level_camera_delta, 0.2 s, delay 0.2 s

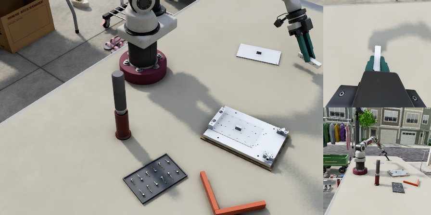R 539 769 1074, 37 77 -52, -81 -1 -59, 18. Camera 821, 1 69 72, 100 -1 0

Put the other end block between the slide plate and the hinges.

R434467453523483540482
